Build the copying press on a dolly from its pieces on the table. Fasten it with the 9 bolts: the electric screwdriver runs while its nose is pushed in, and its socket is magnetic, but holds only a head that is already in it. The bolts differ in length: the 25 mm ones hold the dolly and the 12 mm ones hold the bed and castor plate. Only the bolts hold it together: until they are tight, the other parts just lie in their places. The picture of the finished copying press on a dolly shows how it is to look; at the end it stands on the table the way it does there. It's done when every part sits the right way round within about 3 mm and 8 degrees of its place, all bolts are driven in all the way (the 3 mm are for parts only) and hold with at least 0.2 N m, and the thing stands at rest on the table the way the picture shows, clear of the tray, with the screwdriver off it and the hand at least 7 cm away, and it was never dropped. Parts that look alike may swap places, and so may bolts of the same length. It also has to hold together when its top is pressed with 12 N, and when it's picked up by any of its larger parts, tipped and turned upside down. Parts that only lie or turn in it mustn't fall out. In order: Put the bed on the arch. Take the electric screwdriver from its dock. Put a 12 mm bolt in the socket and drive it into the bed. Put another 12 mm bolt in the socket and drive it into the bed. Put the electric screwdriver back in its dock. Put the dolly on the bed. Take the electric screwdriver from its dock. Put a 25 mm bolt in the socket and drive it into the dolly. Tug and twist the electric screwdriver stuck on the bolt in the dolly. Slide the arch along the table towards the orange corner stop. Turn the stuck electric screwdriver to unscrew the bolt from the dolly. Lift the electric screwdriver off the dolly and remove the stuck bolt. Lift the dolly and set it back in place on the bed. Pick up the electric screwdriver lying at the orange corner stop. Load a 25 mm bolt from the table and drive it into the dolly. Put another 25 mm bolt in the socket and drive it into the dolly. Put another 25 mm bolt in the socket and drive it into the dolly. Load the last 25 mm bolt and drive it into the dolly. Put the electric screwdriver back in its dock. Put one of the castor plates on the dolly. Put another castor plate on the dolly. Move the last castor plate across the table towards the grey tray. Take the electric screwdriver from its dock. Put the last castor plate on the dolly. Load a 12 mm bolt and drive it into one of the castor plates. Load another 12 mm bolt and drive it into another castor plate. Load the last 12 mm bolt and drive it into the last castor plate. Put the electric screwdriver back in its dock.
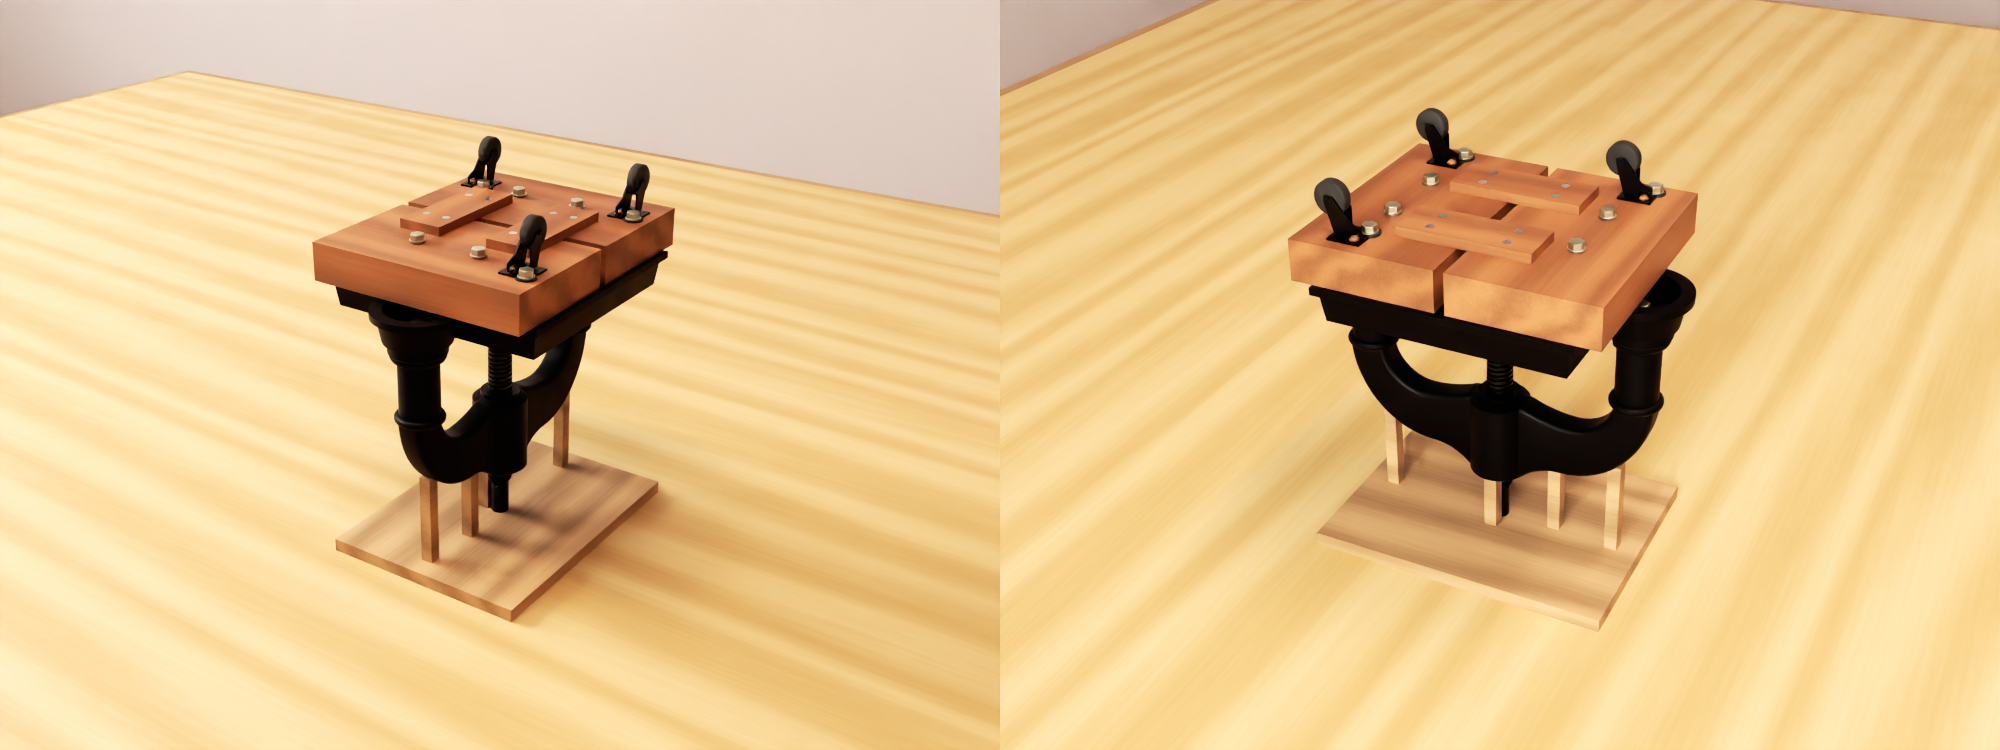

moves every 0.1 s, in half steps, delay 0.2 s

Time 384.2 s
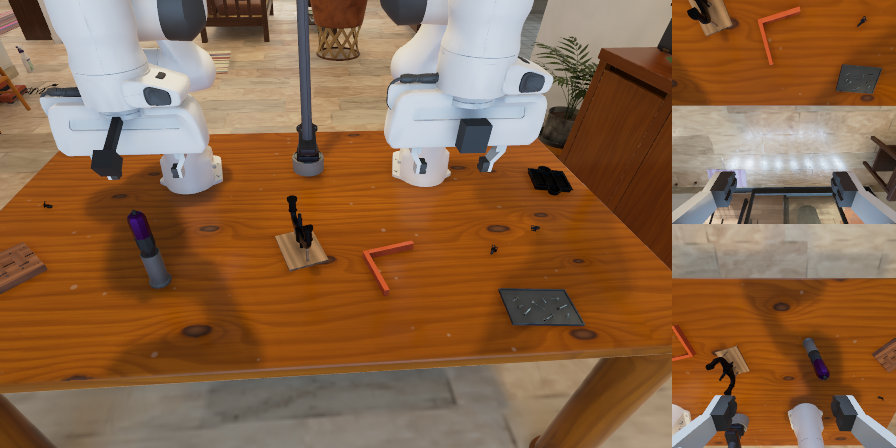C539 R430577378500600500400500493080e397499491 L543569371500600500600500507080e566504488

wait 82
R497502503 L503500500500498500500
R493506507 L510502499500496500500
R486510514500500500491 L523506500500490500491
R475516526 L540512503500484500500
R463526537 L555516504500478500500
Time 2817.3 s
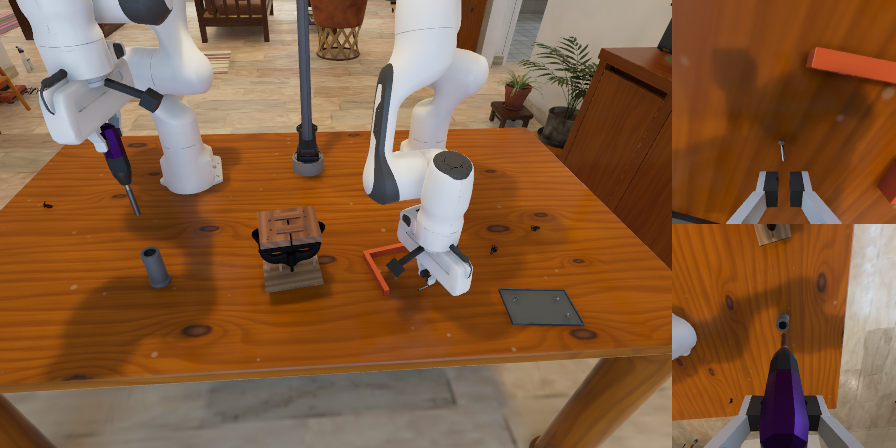C539 R405576403501600500497500400032e400499521 L553656400500600500450500587009e546518472

L499510499
L501506499
hold
hold
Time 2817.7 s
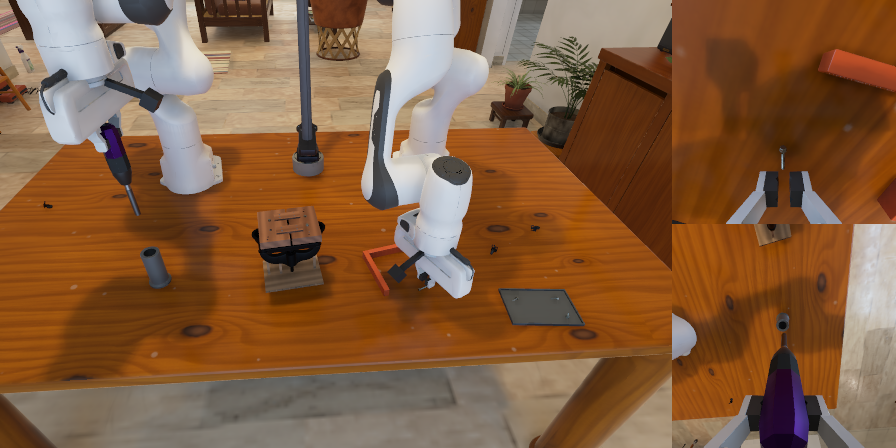C539 R405576403501600500497500400032e400499521 L552658400500600500447500585009e545519471

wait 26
L500504500
L499510501
L499512501500498500500
L500514500
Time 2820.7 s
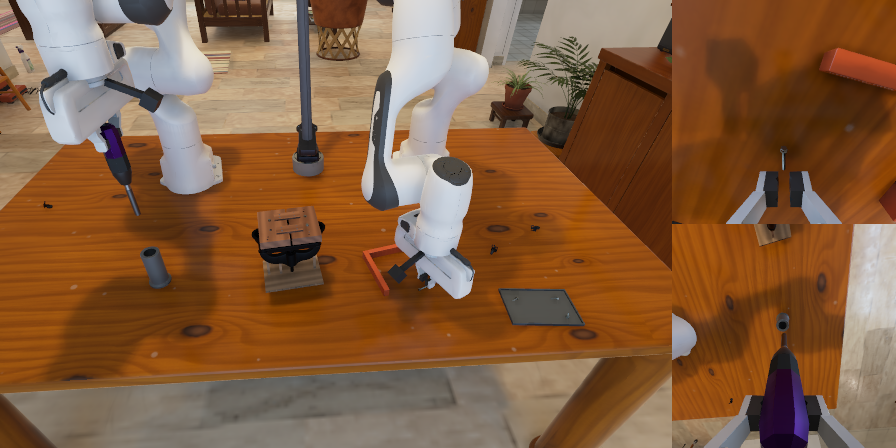C539 R405576403501600500497500400032e400499521 L553659400500600500447500585009e545520470

L501512499
L503510500
L501504499
L500504500
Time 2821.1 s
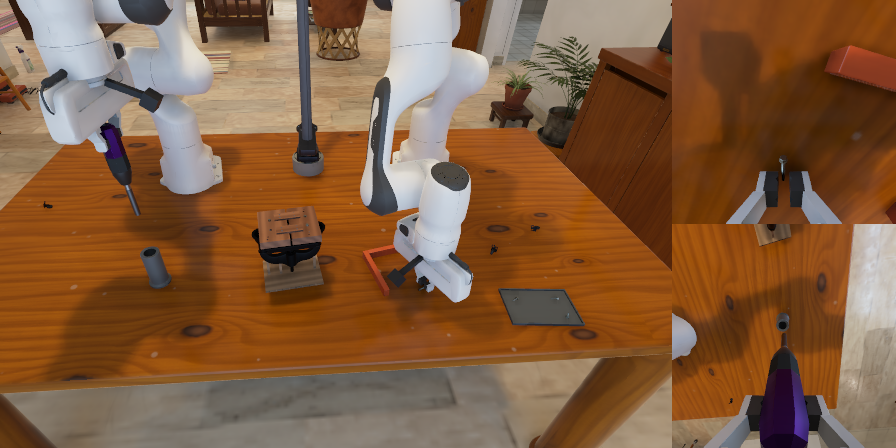C539 R405576403501600500497500400032e400499521 L553661400500600500446500584009e544521469

hold
L500502500
hold
hold
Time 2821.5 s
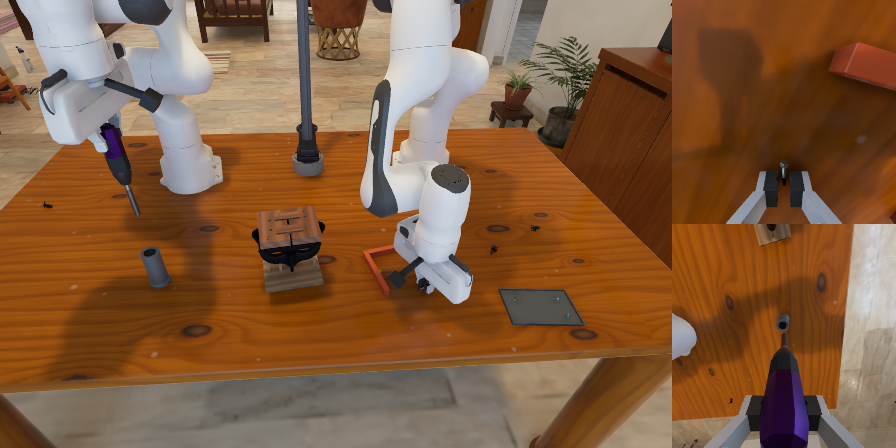C539 R405576403501600500497500400032e400499521 L553662399500600500447500585009e544522468

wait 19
L500502500
L500502500500500500496
hold
hold
hold
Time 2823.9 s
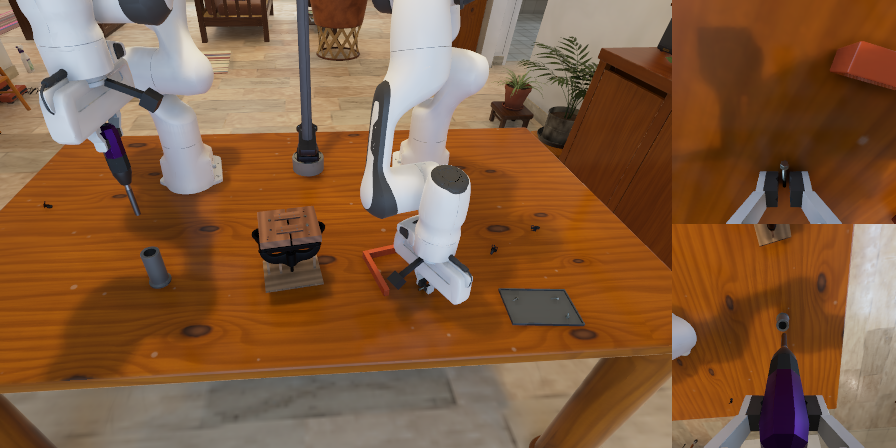C539 R405576403501600500497500400032e400499521 L553663399500600500447500585009e544522468

L500500500500500500497
hold
hold
L500496500
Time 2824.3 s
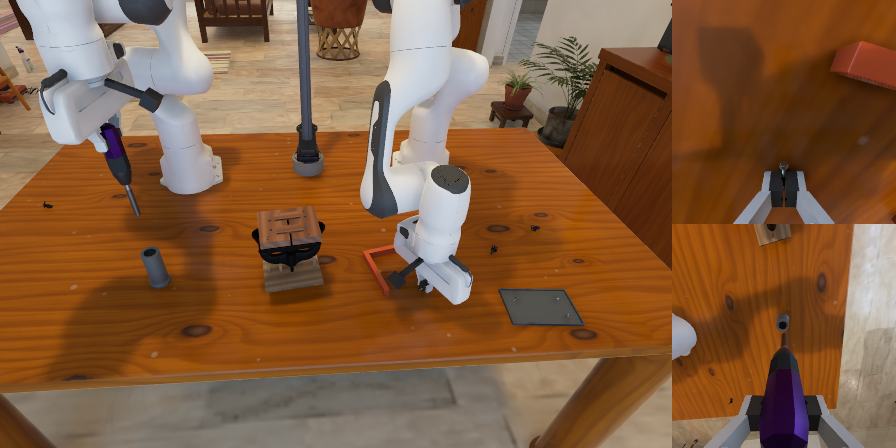C539 R405576403501600500497500400032e400499521 L553663399500600500447500585001e544522468

L500492500
L499484499
L499480499
L500480500
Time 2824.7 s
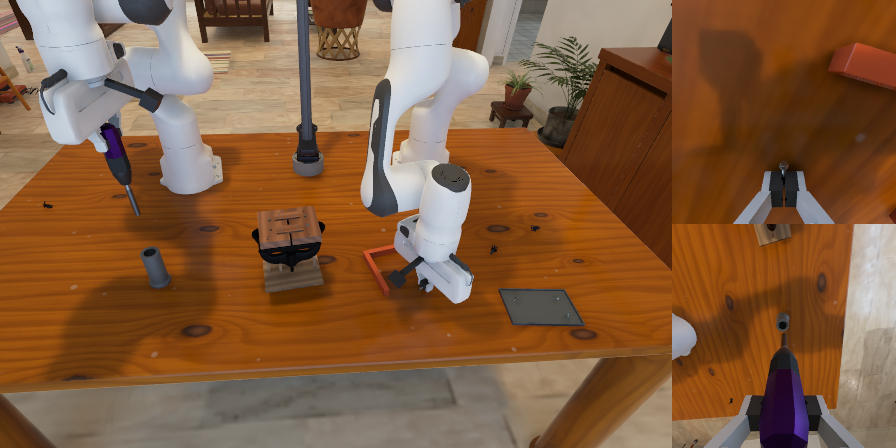C539 R405576403501600500497500400032e400499521 L553661399500600500447500584001e544521468

L501488501
L500494500
hold
hold
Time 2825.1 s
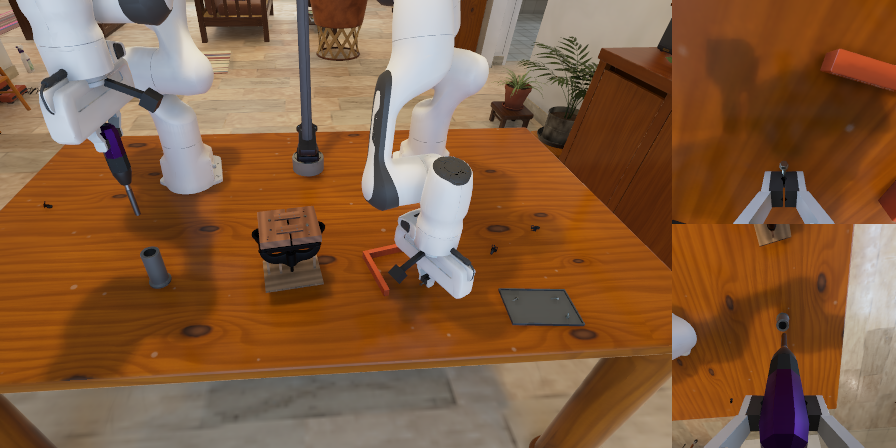C539 R405576403501600500497500400032e400499521 L553658399500600500447500585001e545519471

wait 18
L499496501
L499492501499502501500
L499488501499504507500
L499482501501504513500
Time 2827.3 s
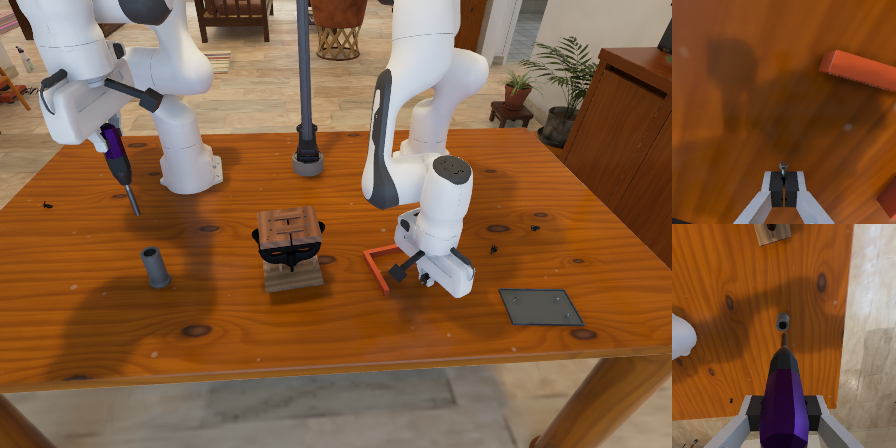C539 R405576403501600500497500400032e400499521 L552657400500600500447500585001e545519471

L496476501500506520500
L494470503500508525500
L493468504500510531500
L489466503499512533500
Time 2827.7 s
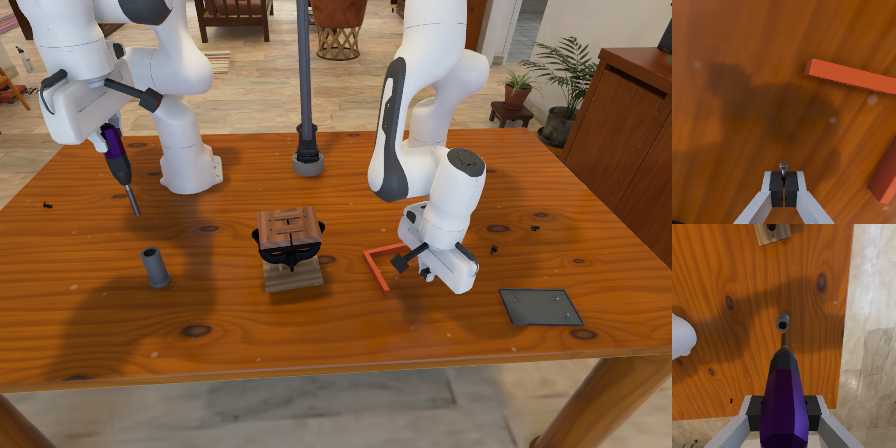C539 R405576403501600500497500400032e400499521 L552653400489599500451495587001e550516473

L487466504497512534500
L486466503497512537500
L486466503497510537500
L484466504496510535500
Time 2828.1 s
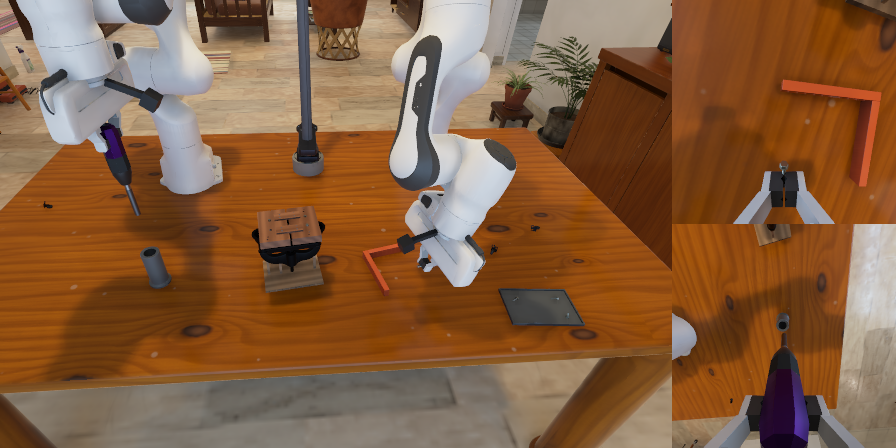C539 R405576403501600500497500400032e400499521 L549646401466594500461486591001e559511476

L483468506495510537500
L483470506495510537500
L480470503495510537500
L477468503492510537500
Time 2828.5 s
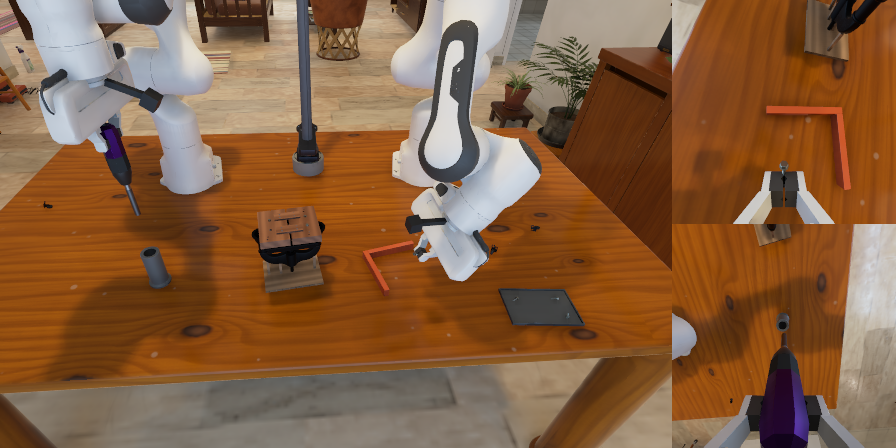C539 R405576403501600500497500400032e400499521 L546639402442582501473480594001e565509478

L479470504492510537500
L479470504492508537500
L479470504492508537500
L479472504492508537500
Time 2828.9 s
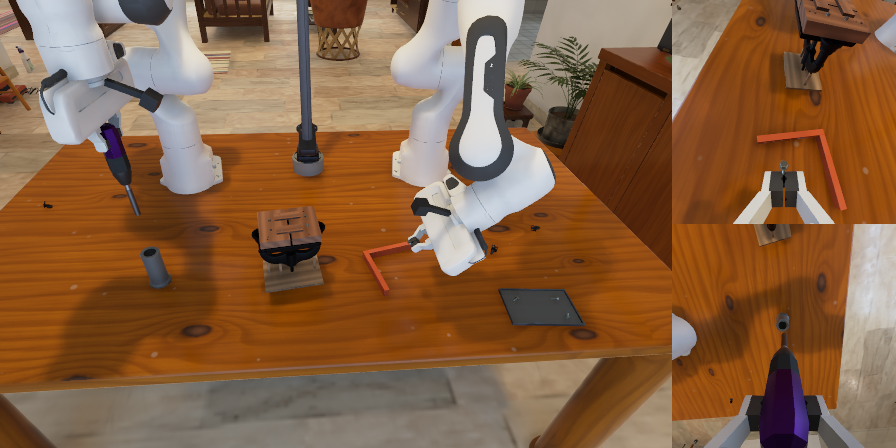C539 R405576403501600500497500400032e400499521 L540632403421562501487482597001e569509478

L479474504490506535500
L476476504489504537500
L475476503489504537500
L475476503490504538500
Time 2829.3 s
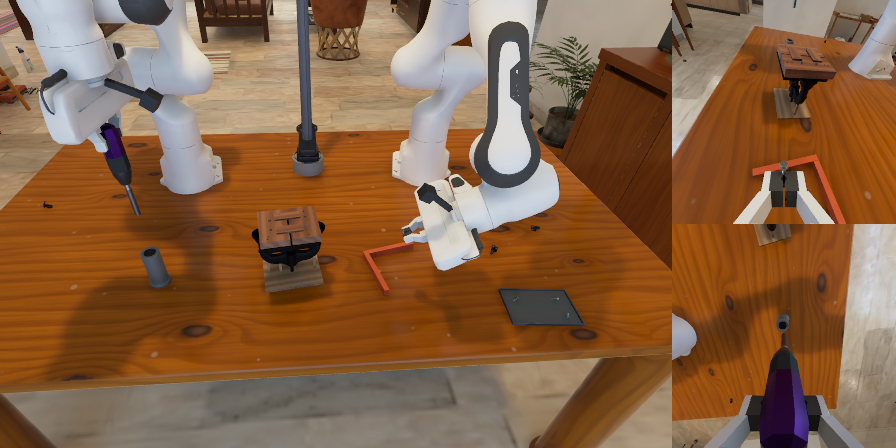C539 R405576403501600500497500400032e400499521 L536627403409542501495486599001e572510476

L473478504490504535500
L473480504489502534500
L470482504492502531500
L469484503494502525500
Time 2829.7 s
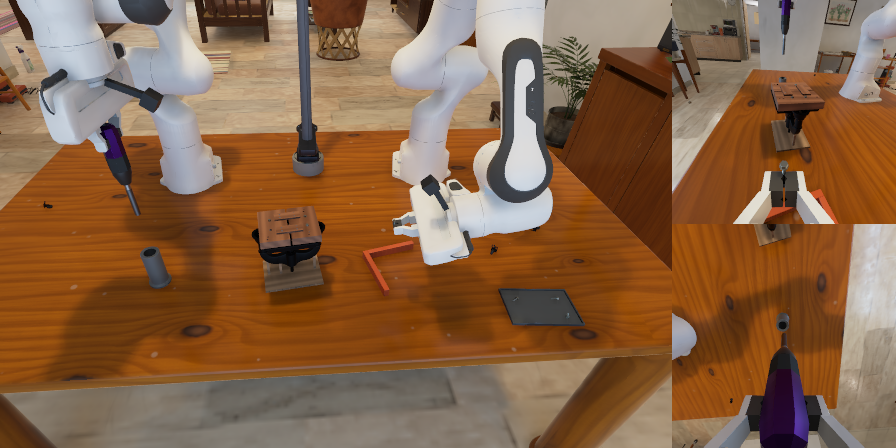C539 R405576403501600500497500400032e400499521 L530622404402518502501494600001e574513471

L467488502496502518500
L472490500496500510500
L479494502497500506500e487500499
L483494503
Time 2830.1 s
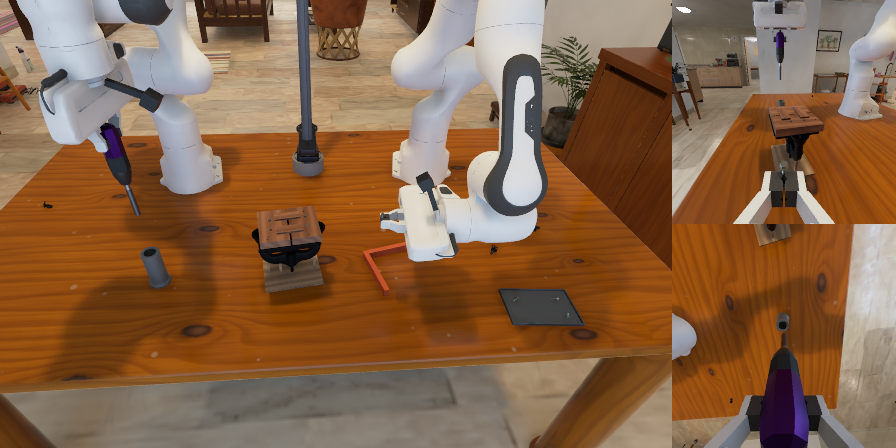C539 R405576403501600500497500400032e400499521 L524618404400502502502499600001e574516467

L490498501
hold
hold
hold
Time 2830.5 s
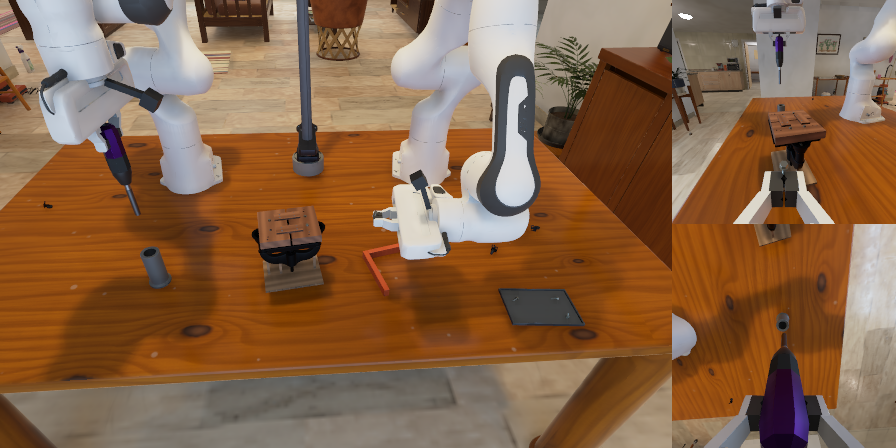C539 R405576403501600500497500400032e400499521 L521617405400500502502500600001e572516467

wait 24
R507498501
R516496501
R533492501
R548490500
R566488501
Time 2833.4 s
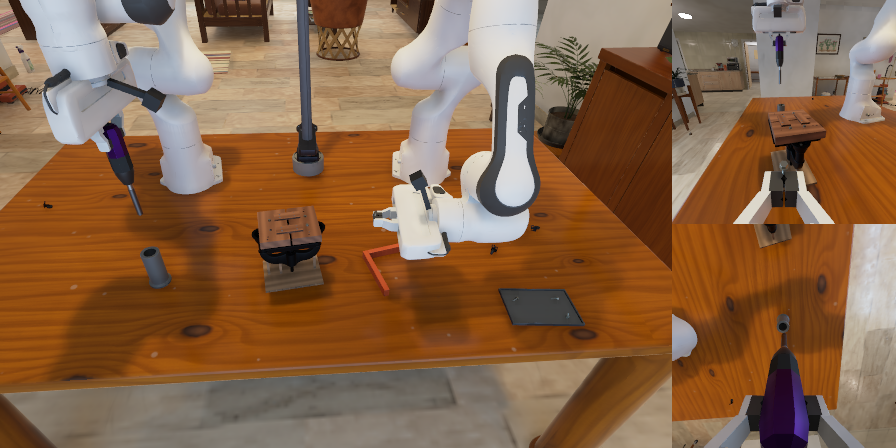C539 R407576403501600500496500400032e400499521 L521617405400500502502500600001e572516467

R581486501
R592482501
R599482502
R600480501
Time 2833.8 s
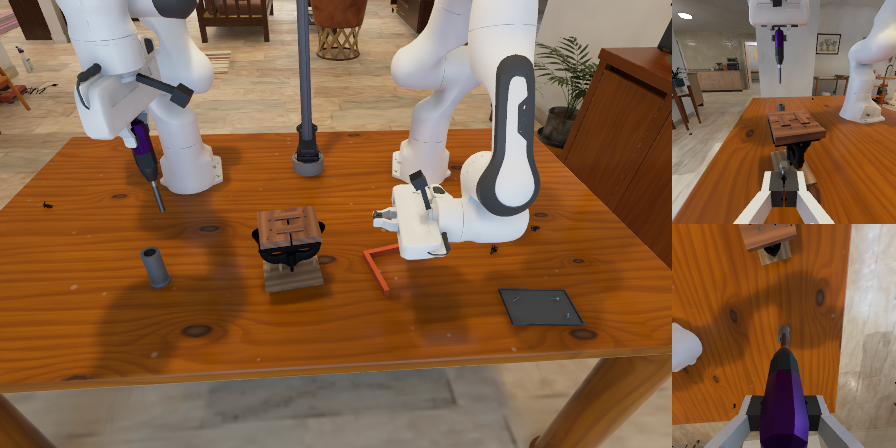C539 R420574403500600500496500400032e401499520 L521617405400500502502500600001e572516467

R602482499
R600482501
R600482504
R598482504
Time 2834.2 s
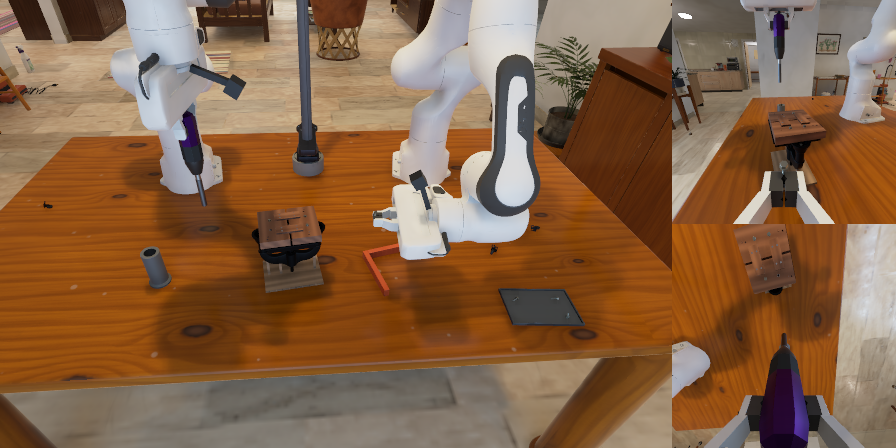C539 R444570403500600500496500400032e402498514 L521617405400500502502500600001e572516467

R598482504
R596484502
R596486502
R598488504
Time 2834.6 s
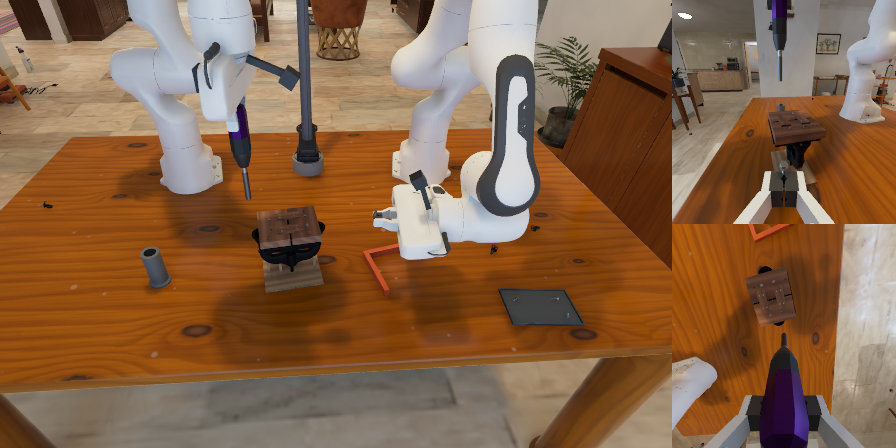C539 R466566404500600499496499400032e403498505 L521617405400500502502500600001e572516467

R599486505
R599488502
R598492501
R598496501
